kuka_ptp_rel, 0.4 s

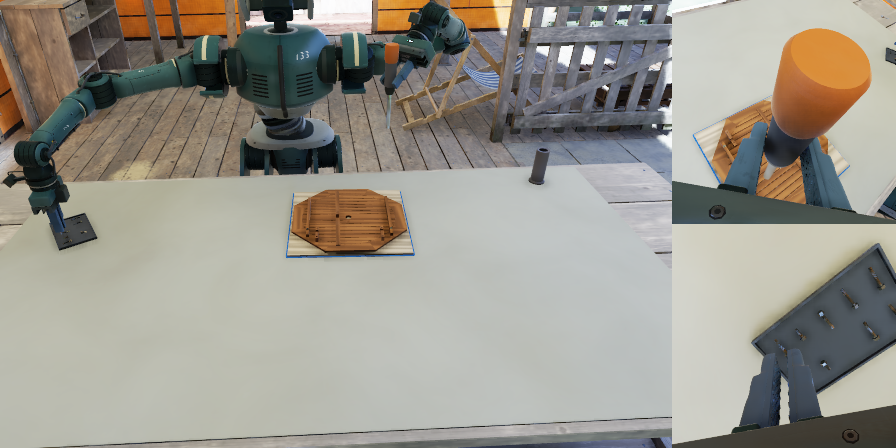R joints 83 69 -94 59 -88 81 -106, 463 -583 57, -3 -1 -100, -99 -10 3, 8. L joints 66 108 -33 128 -46 61 -19, 340 284 374, 53 -59 -61, -74 -68 1, 29. Torso joints 319. Base. Camera 1610 95 793, -83 3 -55, 5 100 -1

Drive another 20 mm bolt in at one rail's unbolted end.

R: PTP_REL {A1 -2.82, A2 0.02, A3 0.74, A4 -0.60, A5 1.30, A6 -3.79, A7 -22.10}
R: GRIP(9.2)
L: PTP_REL {A1 -4.38, A2 -26.03, A3 7.87, A4 4.09, A5 -20.56, A6 6.13, A7 18.57}
L: GRIP(0.1)
SET_torso({t1 5.7})
